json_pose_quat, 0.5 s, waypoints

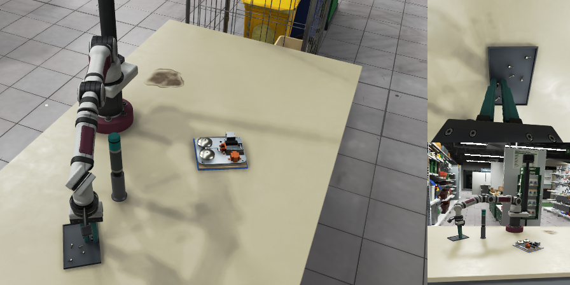R 242 -499 776, -5 8 -100, -86 -50 0, 11. Camera 786 -1160 1820, -24 73 -64, 93 36 7
{"arm": {"position": [0.242, -0.499, 0.776], "rotation": [0.022, -0.866, 0.498, 0.039], "gripper": 0.011}}

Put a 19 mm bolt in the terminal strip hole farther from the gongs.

{"arm": {"position": [0.242, -0.499, 0.780], "gripper": 0.000}}
